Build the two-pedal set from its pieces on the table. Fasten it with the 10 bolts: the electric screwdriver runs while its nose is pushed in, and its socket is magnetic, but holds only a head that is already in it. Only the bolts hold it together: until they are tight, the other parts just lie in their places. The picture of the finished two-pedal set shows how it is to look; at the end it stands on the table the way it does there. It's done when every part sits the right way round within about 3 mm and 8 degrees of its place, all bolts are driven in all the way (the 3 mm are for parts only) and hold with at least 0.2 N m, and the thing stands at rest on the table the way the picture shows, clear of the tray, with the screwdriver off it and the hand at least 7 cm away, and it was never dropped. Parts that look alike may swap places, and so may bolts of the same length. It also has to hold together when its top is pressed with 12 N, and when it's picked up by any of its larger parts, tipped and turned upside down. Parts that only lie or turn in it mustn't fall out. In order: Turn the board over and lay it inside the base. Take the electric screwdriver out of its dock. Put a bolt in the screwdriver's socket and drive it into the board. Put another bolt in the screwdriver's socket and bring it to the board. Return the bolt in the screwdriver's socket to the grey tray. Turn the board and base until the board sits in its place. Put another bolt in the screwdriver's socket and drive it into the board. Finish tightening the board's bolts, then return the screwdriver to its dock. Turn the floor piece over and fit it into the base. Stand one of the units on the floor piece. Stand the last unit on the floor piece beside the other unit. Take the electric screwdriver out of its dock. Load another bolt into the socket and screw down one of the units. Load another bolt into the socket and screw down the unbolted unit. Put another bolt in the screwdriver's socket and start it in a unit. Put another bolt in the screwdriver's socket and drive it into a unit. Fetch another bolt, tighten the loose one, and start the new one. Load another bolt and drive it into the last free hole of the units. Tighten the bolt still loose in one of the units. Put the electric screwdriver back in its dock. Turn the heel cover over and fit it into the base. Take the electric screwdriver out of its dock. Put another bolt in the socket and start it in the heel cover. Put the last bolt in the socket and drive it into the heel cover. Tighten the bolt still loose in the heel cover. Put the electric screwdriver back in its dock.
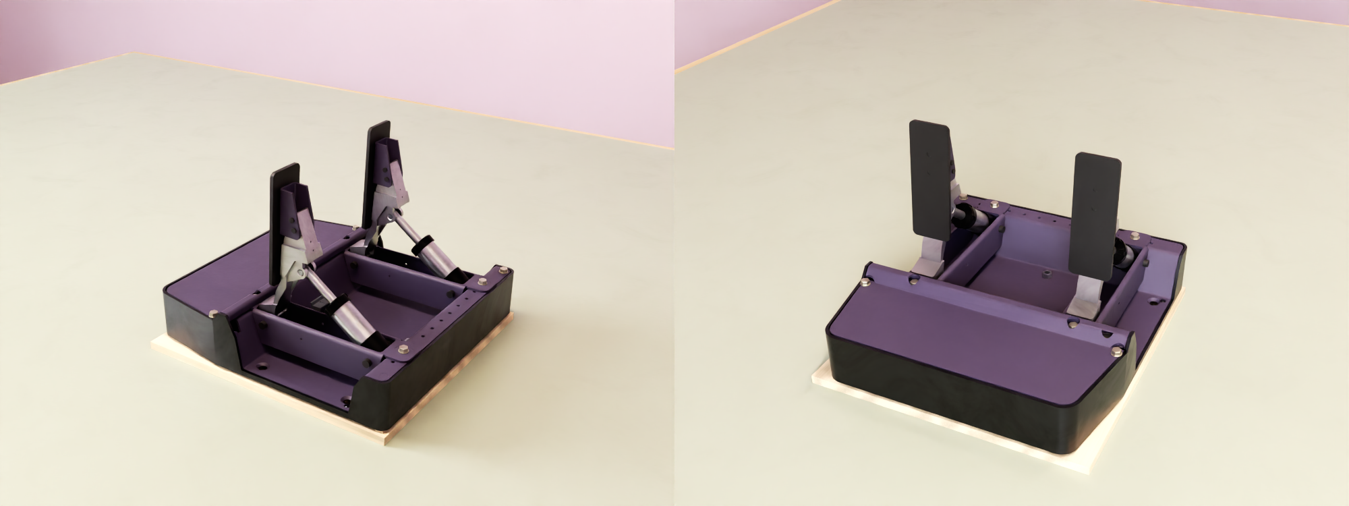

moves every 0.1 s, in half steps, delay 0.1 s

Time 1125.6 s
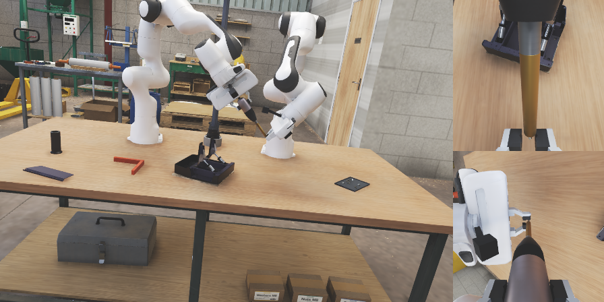C517 R520557585566575498425566501037e417473666 L546588584436577501502500600012e580469671

R492492501 L522516501497502499500
R487492500501500502500 L537520502496506495500
R487496505500500506500 L552524503493510492500
R491506511500500517500 L570524505490514489500
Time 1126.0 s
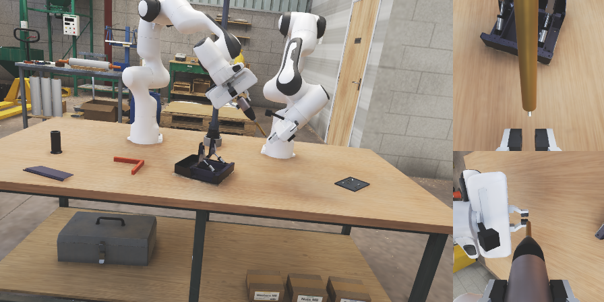C517 R519556585566575498425566501037e416472667 L551591585437578502504502600011e580470669

R495520521501500527500 L584524511487518486500
R495536529501500540500 L595526511483520483500
R495550534502498548500 L598530513485524482500
R497558535501498552500 L599530512485524482500
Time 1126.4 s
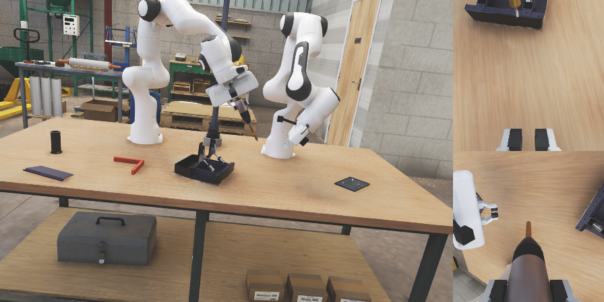C517 R517559588553585499415553502037e416472667 L566596586444583501516509598011e582470668

R496560531501500552500 L599530510487524481500
R496556525501500546500 L599530510486524479500
R496548518502498535500 L599530510486524479500
R498534513500498523500 L596528509489526481500
